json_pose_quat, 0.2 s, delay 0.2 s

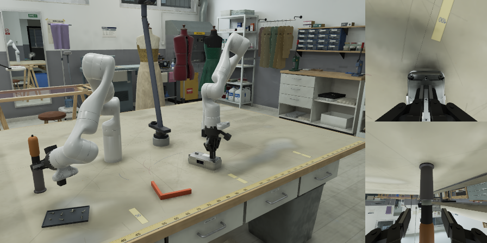R 259 -690 135, -88 -23 -42, 26 -97 0, 59. L 431 30 70, 4 1 -100, 30 -95 0, 6. Camera 1424 -866 599, -78 56 -27, 58 81 0
{"right": {"position": [0.259, -0.690, 0.135], "rotation": [0.068, 0.836, 0.109, -0.533], "gripper": 0.059}, "left": {"position": [0.431, 0.030, 0.070], "rotation": [0.001, -0.988, -0.153, -0.020], "gripper": 0.006}}

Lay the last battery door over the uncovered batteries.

{"left": {"position": [0.432, 0.030, 0.067], "rotation": [0.000, -0.988, -0.153, 0.004], "gripper": 0.000}}
